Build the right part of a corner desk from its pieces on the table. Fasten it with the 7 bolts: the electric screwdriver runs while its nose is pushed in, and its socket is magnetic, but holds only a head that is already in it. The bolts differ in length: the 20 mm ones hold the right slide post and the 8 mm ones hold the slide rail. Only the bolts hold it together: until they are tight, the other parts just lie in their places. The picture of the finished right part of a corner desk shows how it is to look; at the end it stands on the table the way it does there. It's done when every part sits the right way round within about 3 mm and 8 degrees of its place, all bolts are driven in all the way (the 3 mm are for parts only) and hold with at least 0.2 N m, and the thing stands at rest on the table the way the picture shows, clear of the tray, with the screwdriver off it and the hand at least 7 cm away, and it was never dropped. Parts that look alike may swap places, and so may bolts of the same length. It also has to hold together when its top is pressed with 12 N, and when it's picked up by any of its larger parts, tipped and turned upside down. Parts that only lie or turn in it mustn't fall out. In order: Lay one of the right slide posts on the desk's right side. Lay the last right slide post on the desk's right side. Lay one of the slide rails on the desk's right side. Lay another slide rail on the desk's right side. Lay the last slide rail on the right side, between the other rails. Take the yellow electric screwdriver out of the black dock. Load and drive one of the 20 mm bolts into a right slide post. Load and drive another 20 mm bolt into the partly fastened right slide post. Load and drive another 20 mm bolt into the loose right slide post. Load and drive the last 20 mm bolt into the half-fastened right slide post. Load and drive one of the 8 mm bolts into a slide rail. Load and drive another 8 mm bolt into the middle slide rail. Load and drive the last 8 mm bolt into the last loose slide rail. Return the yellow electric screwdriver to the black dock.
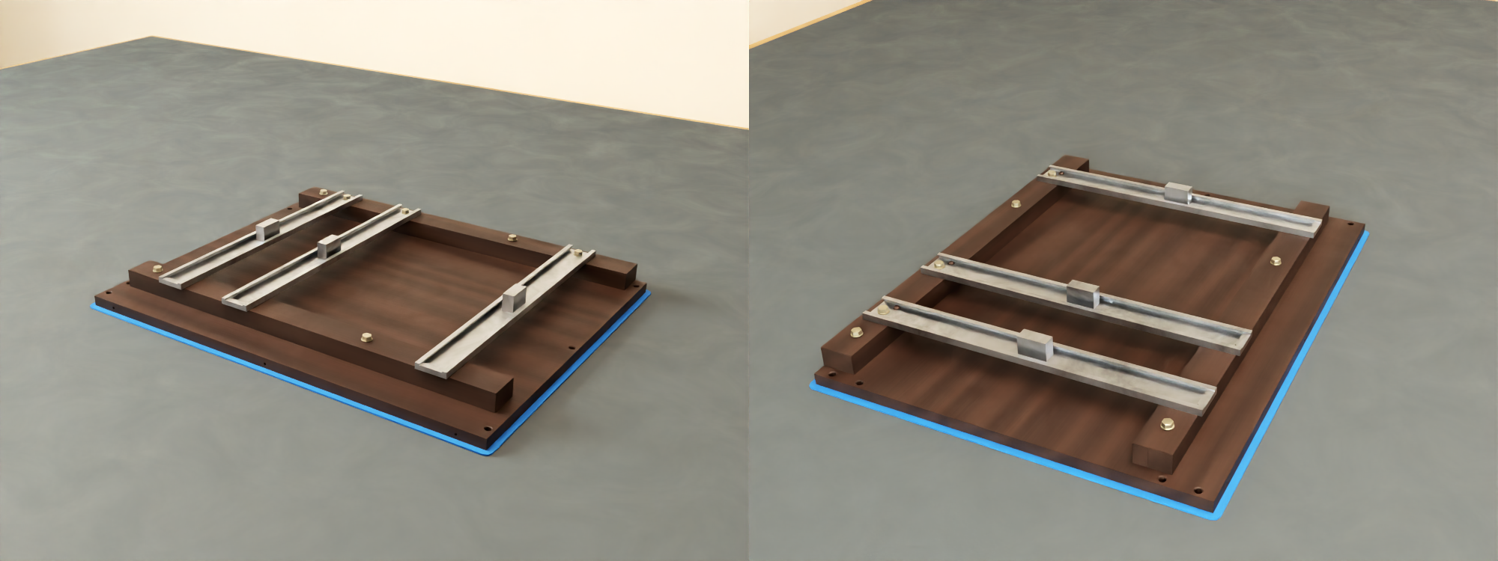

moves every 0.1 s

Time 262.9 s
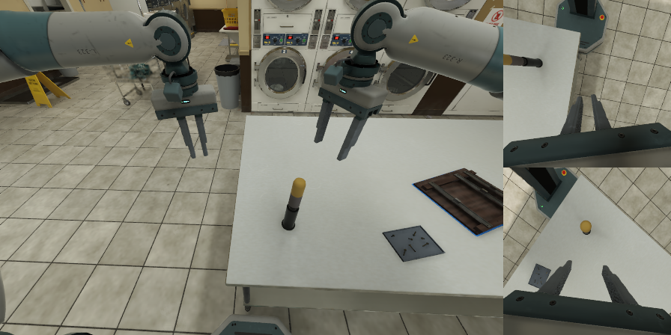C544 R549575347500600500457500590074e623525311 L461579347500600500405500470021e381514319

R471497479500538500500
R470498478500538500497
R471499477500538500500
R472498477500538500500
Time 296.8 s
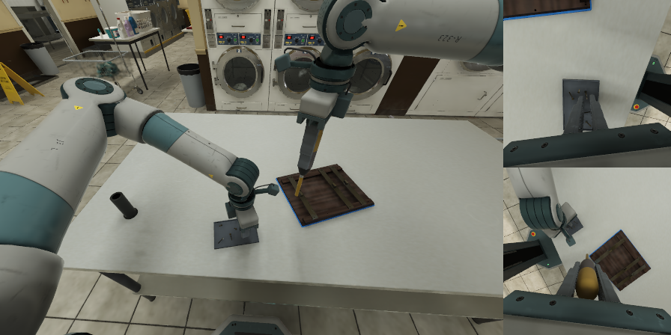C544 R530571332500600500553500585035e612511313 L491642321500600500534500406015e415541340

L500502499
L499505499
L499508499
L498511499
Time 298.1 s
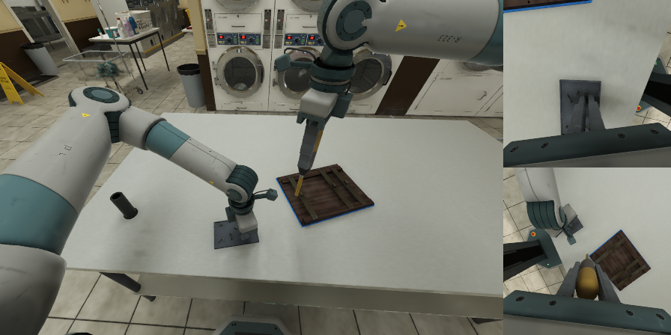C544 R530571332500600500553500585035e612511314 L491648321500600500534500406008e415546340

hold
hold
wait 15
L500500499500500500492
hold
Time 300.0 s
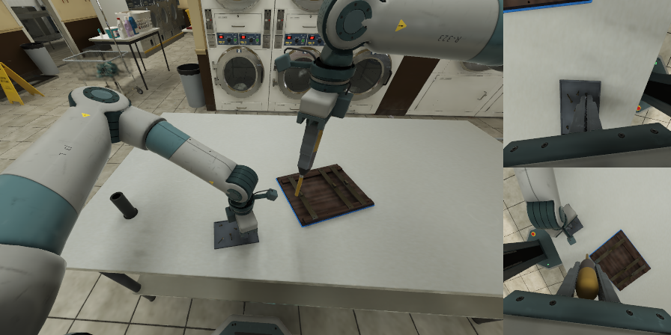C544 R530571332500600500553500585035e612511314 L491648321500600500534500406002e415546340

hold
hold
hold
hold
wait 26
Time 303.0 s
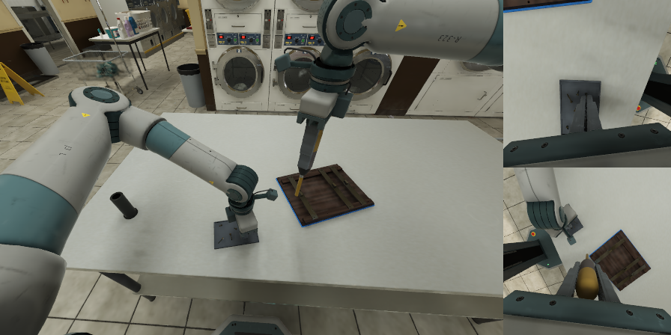C544 R530571332500600500553500585035e612511314 L491648321500600500534500406002e415546340

hold
hold
hold
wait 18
R498498500500501500500 L500498499
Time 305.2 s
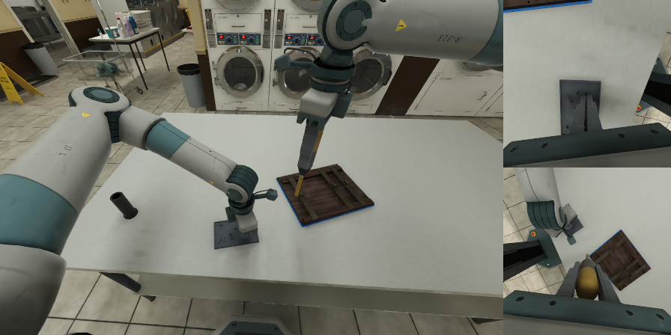C544 R530571332500600500553500585035e612511314 L491648321500600500534500406002e415546340

R495498503500503500500 L500494500
R487498510500508500500 L500487501500500498500
R478497518500514500500 L499479503500501496500
R468496527500521500500 L499475509498503492500
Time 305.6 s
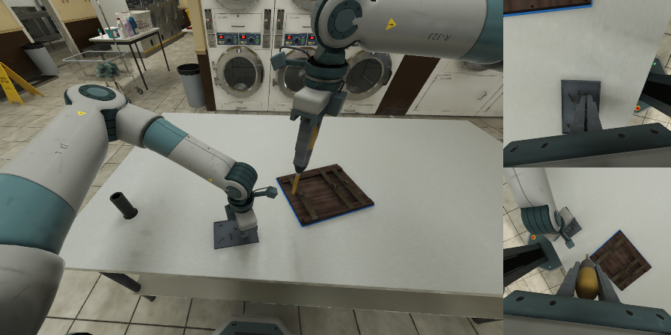C544 R527571334500600500559501581035e609511315 L491645322501600500534499406002e413544340

R461495534501526500500 L498475516497506486500e455491487
R456495538501530500500 L499478525496508479500
R453497540501532500500 L498483532496510473500
R451498542501533500500 L499486538496512469500
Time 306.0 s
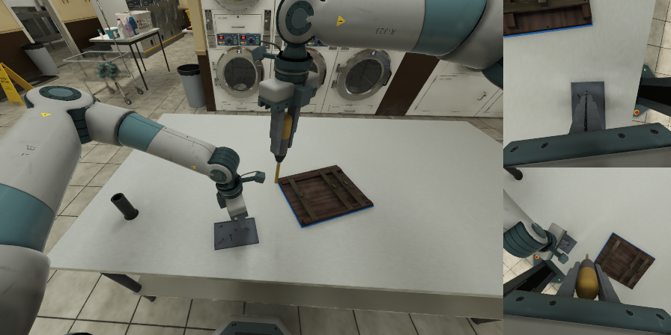C544 R514572346500600499580501560035e595509321 L491639328520598495526490404002e398545334

R452498545501533500500 L500486541497512467500
R453497547501533500500 L500485543499512466500
R454496547501533500500 L499484544500511465500
R456498543501531500500 L497484544501510465500
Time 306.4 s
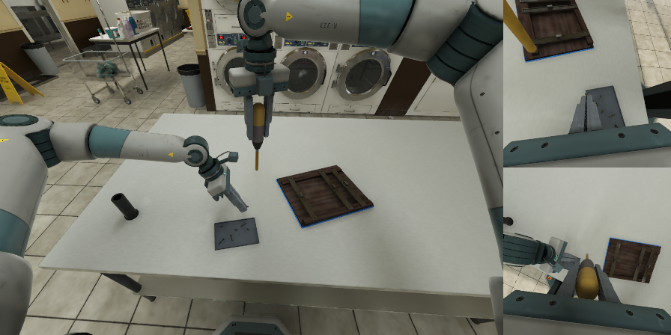C544 R499572360500600499596500527035e577508326 L491635341552585487507480402002e378556324

R459500538501529500500 L496484544502509465500
R466504530501523500500 L495484543503509465500
R476508522502517500500 L495483543504508464500
R486510513502510500500 L495482542504507464500
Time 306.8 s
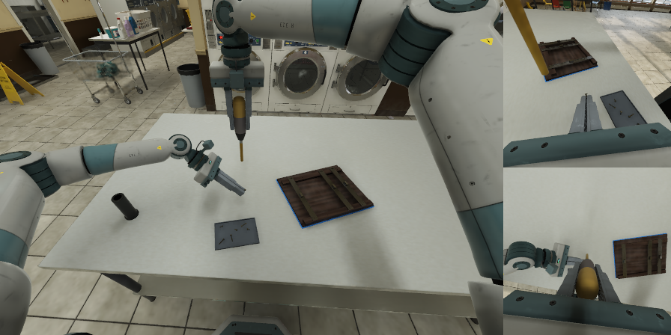C544 R487573371501600499600499500035e561510329 L489630356578560481490483402002e372573315

R494510506 L496482541504506464500
R498506501 L496482538504505466500
R500503499500501501500 L497484534505504468500
L497487526504502474500
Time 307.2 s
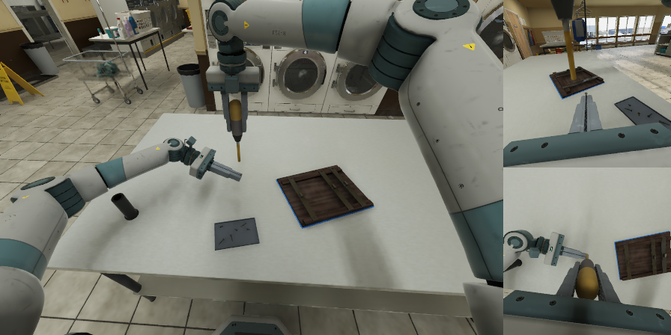C544 R485577373500600500600500495035e559511329 L487625369593529478479493402002e377590313

L498490518503501481500
L500493510502501488500
hold
hold
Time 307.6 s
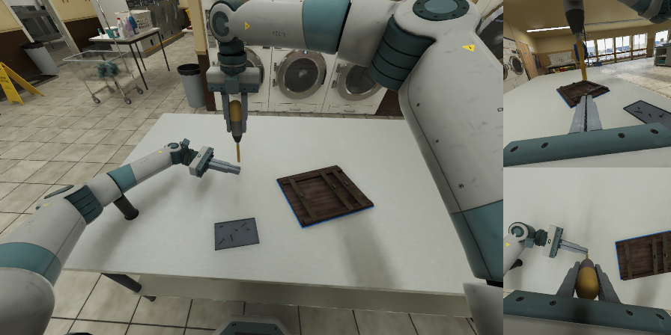C544 R485577373500600500600500495035e559511329 L486623374597513478477500403002e383597314

hold
hold
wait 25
R501499499
R502502499
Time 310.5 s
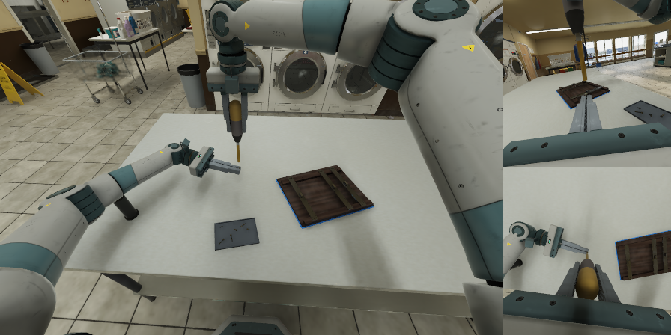C544 R485577373500600500600500495035e559512330 L486623374597512477477500403002e384597314

R502507499
R502512500
R502515500
R502515500
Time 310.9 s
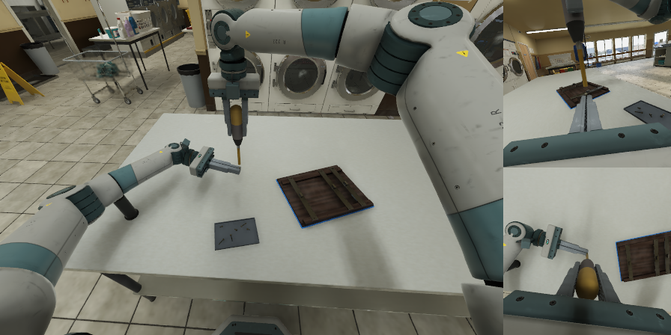C544 R486581374500600500600500495035e560513330 L486623374597512477477500403002e384597314

R501513499
R501509499
R501506499 L501498499
hold
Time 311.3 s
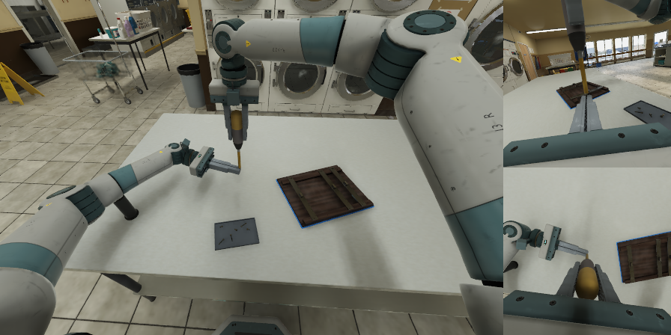C544 R486585374500600500600500495035e560516331 L486623374597512477477500403002e384597314

R501500499
R500500499
hold
R500500498
R501500497500500500500
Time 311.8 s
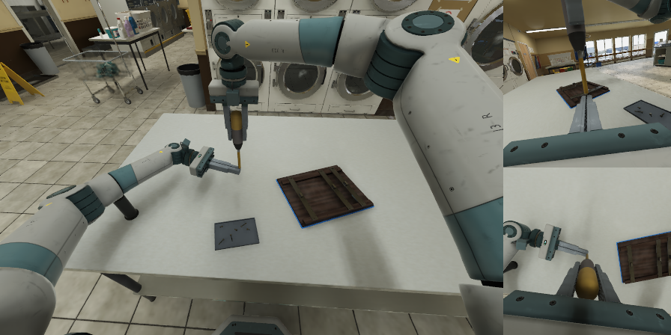C544 R485585374500600500600500495035e560516331 L486623374597513477477500403002e384597314

R502499497
hold
R503499498
R502500499500501500500 L500497499
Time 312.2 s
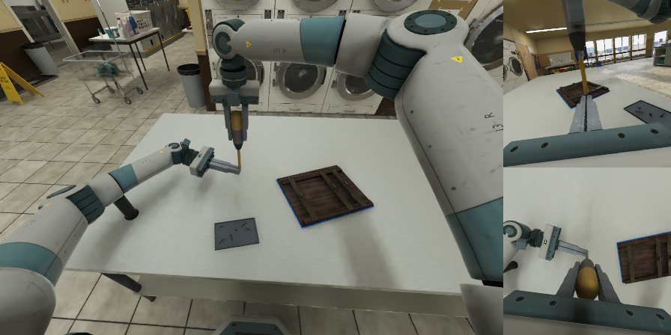C544 R486585374500600500600500495035e560516331 L486623374597513477477500403002e384597314

R502500499500502500500
R501500499500508500500
R501500499500519499500
R501500499500531499500
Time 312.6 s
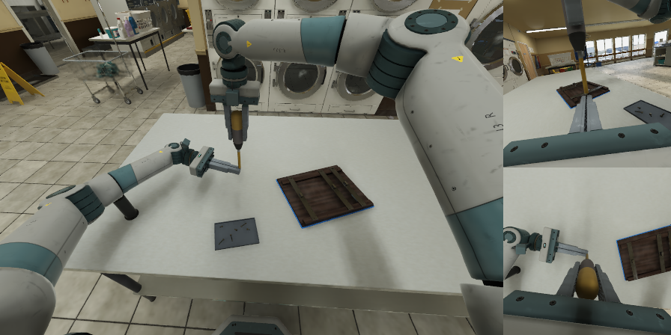C544 R486585374500600500599500484035e560515331 L486623374597513477477500403002e384597314

R501500499500541499500
R501500499500546500500
R501500499500549500500
R502500499500550499500
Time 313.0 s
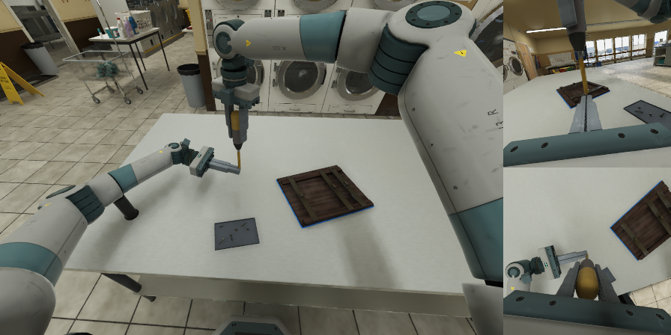C544 R486585374499600500579500438035e560513330 L486623374597513477477500403001e384597314

R501500499500550499500
R501500499500550499500
R502500498500550499500
R502500498500546500500
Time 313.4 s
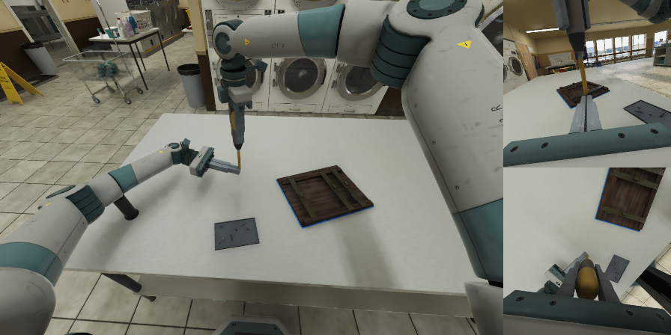C544 R486585374500600500535500406035e558510329 L486623374597513477477500403002e384597314

R502500498500538500500
R501499498500527500500
hold
hold
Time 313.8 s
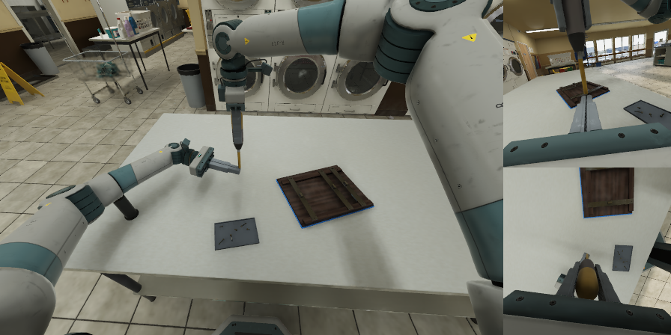C544 R486585374500600500506500400035e558508328 L486623374597513477477500403001e384597314

hold
hold
hold
hold
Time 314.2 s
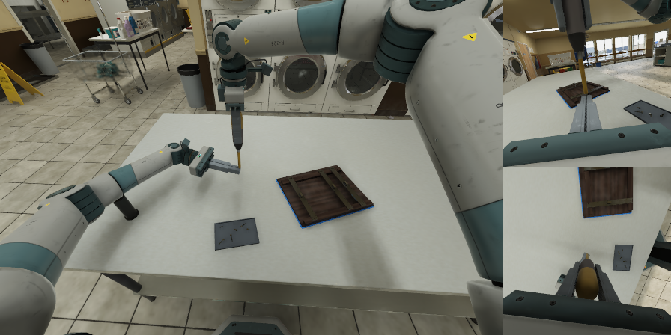C544 R486585374500600500505500400035e558508328 L486623374597513477477500403001e384597314

hold
hold
hold
hold
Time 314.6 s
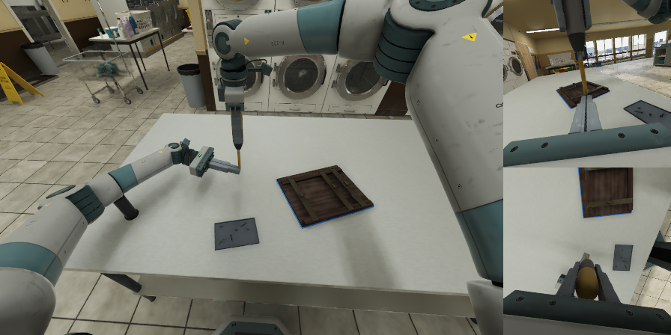C544 R486585374500600500505500400035e558508328 L486623374597513477477500403001e384597314

hold
hold
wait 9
R501499499
hold
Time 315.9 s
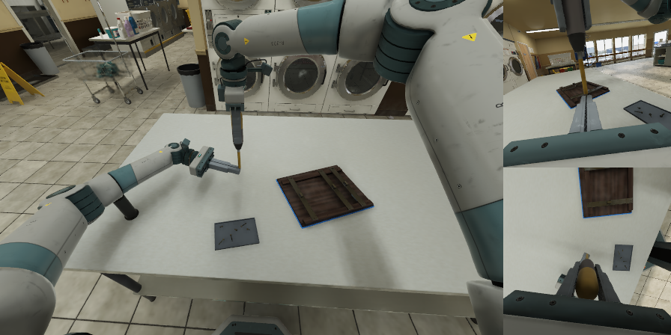C544 R486585374500600500505500400035e558508328 L486623374597513477477500403002e384597314

R500498499
hold
hold
hold
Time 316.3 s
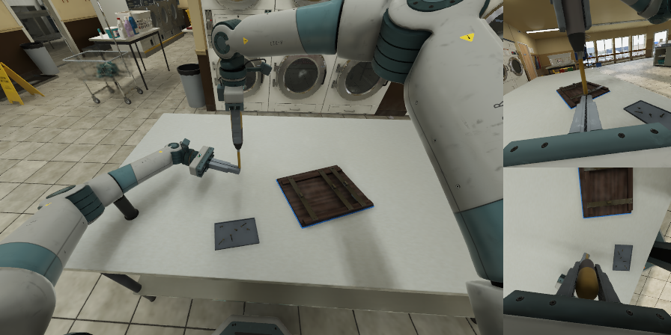C544 R485585374500600500506500400035e557508328 L486622374597512477477500403002e384597314

R501499498
R502499498
hold
hold
R502499499499499500500
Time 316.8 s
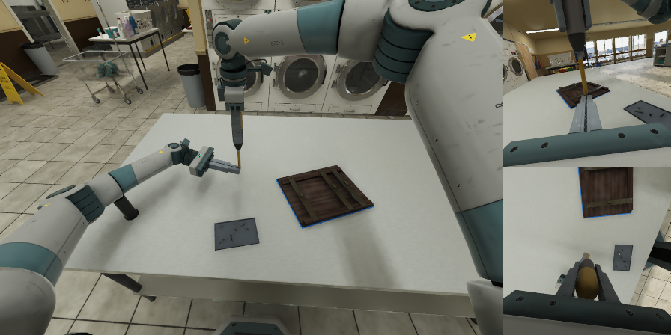C544 R486585374500600500505500400035e558508328 L486622374597513477477500403002e384597314

R501499499499492500500
R501499498500483500500
R501499498500470500500
R501499498500459500500
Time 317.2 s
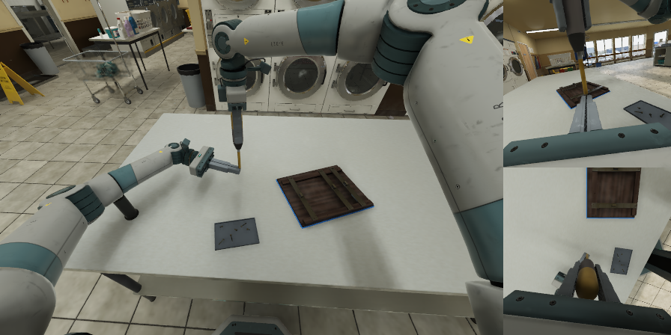C544 R485585374500600500520500402035e558509328 L486622374597513477477500403002e384597314

R502499499499452500500
R502499499500449500500
R501498498500448500500
R501498498500447500500
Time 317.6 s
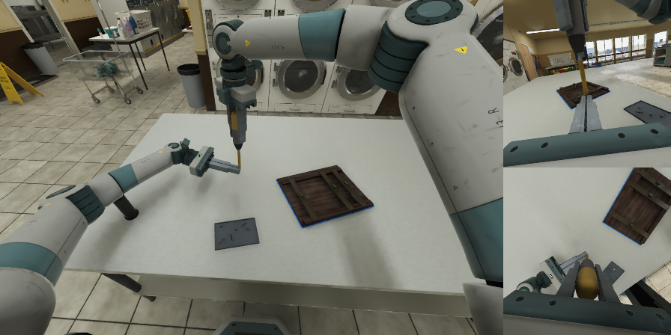C544 R486585374500600500568500426035e559512330 L486622374597512477477500403002e384597314

R501498498500447500500
R502498498500448500500e499510503
R502498498500455500500
R502498498500464500500
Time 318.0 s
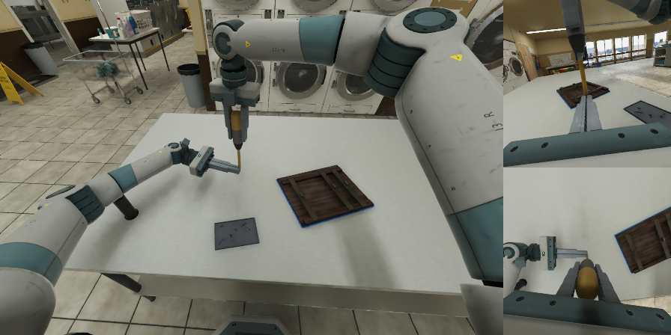C544 R486585374500600500597500474035e560515331 L486622374597512477477500403001e384597314

R501498498500477500500
hold
hold
hold
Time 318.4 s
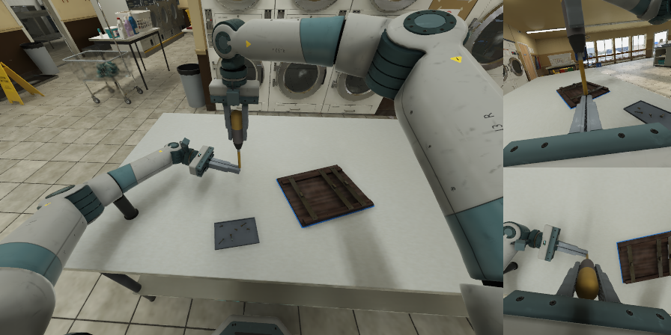C544 R486585374500600500600500494035e560516331 L486622374597512477477500403002e383597314

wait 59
R501499498
hold
hold
hold
hold
L501499499500500500515
L501499499500500500508
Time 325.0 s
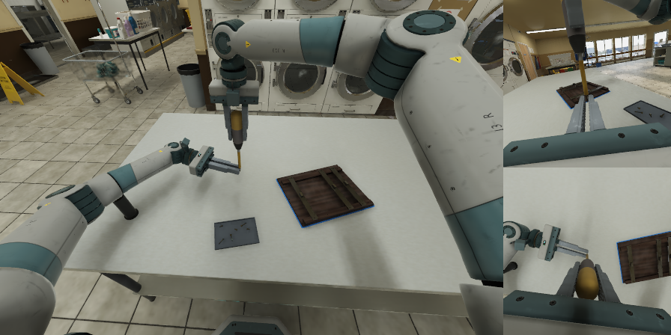C544 R486585374500600500600500494035e560516331 L486622374597512477477500403015e383597314

hold
R501498499500499500500
L501499498
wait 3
L500498499
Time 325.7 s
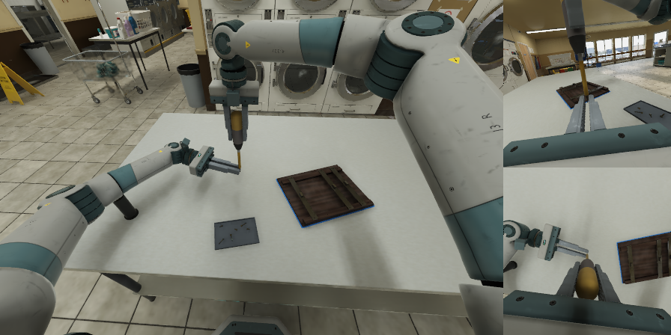C544 R486585374500600500600500495035e560516331 L486622374597512477477500403010e383597314

R501497499 L497498499
R503495499 L493498499499499501500
R507493498 L489499498497499503500
R516491495 L489500494493498508500
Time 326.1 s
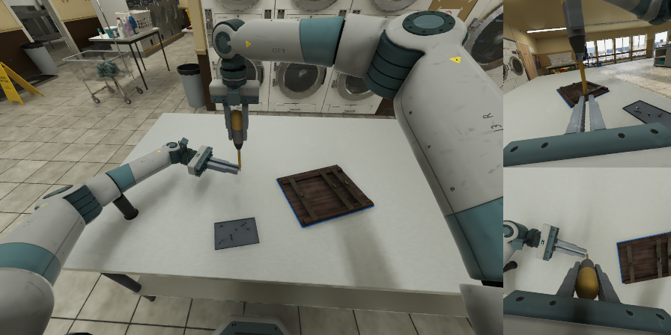C544 R486585374500600500600500495035e560516331 L484622374597513478478499403010e382596313

R528491493 L491502487488497513500
R543494491 L494504480484496519500
R555499488 L498506474480493523500
R564504487 L500509470478491526500
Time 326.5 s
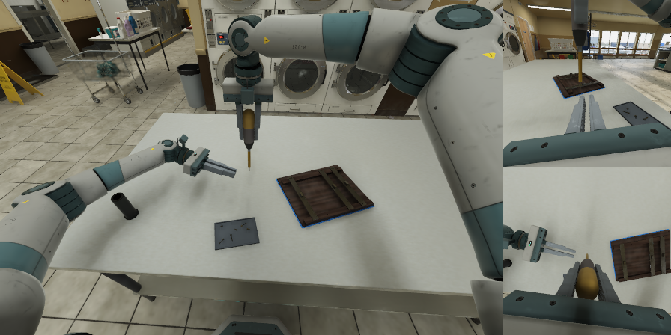C544 R497583372500600500600500495035e572514330 L482623369594526479483480403010e375590312

R567506487 L501510468477489527500
R568507487 L501510468477488527500e482456501
R567507486 L500509468477486527500
R568508486 L500508469478484527505
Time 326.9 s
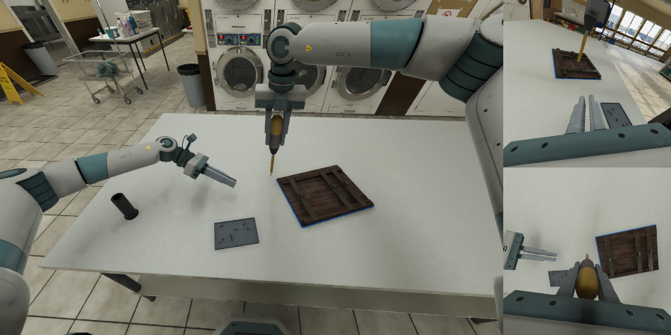C544 R518586368500600500600500495035e592516325 L482627360586547481505454411010e368577311

R569510485 L499508469479483527500
R571509485e557509474 L500507470481481527500
R571508485 L500507470482480527497
R572506485 L500507469483478527500
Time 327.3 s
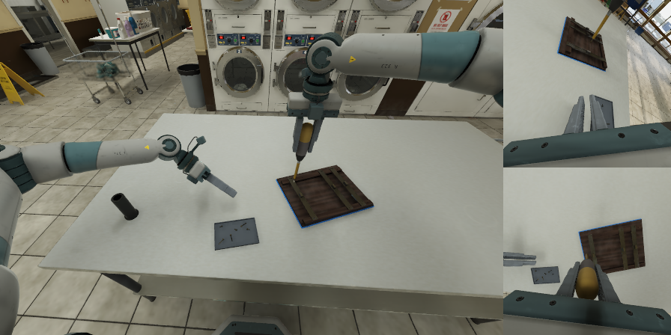C544 R540590364500600500600500495035e611518317 L482630351572567484537442427012e366562313

R572506484 L500507469484477526500
R572507484 L500507469485475525500
R571507485e546511463 L499507470487474525500
R569506487 L498507470488473525500
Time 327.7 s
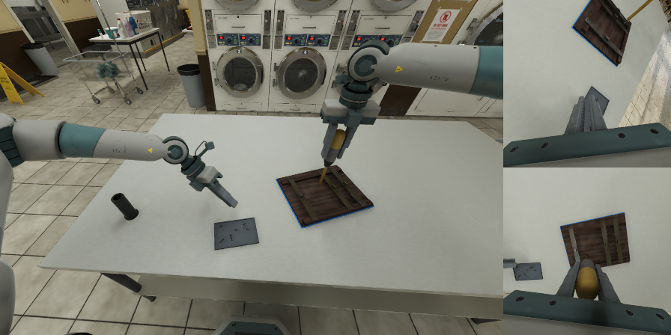C544 R563593360500600500600500495035e628522306 L482633341555582488569447451012e371546319

R568505488 L497507470490472525504
R568505488 L497507470491471524500
R568506487 L497508470493470524497
R567508487e531514463 L498507470495469524500e554470524
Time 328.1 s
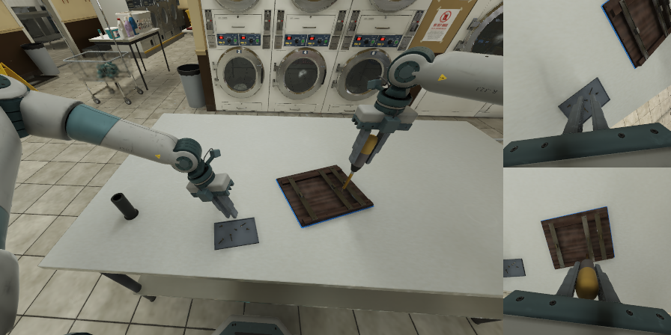C544 R584595357500600500600500495035e641526293 L481635332535594493592465481013e383532326

R565509487 L499506469497469523500
R558511489 L500506470499470522500
R547513492 L499508472500471520500
R533514494 L498511477501475517500e554497518
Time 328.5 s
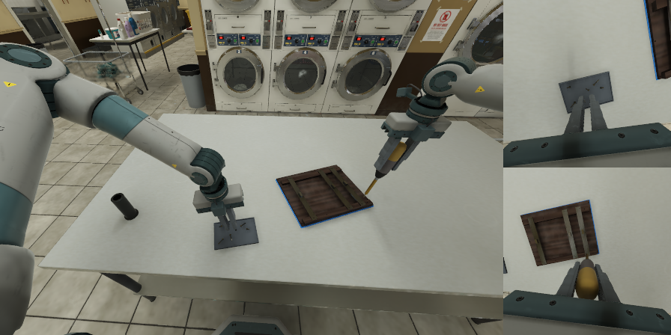C544 R603599354500600500600500495035e649531282 L481638323512599498598488513013e401526333

R518512495 L498514483501481513500
R508508496 L497515488501488509500
L498513493
L498509496500497502500
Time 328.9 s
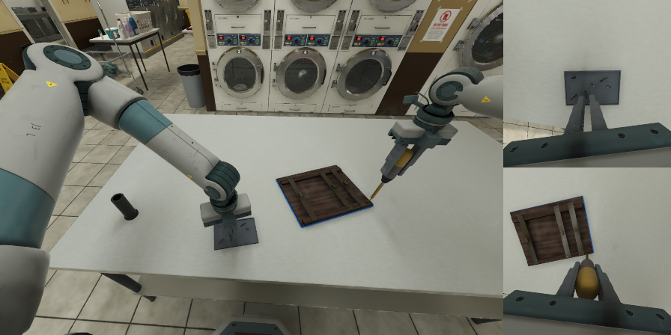C544 R608603353500600500600500495035e651534279 L480643319500600500595500530013e412528337

hold
hold
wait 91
R499498500
R499499500
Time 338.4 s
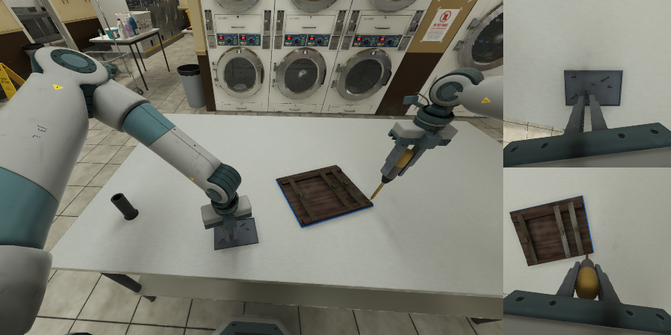C544 R609603353500600500600500495035e651534279 L480644318500600500595500531013e413529337

R499501501
R499503501
R499504501
R500504500
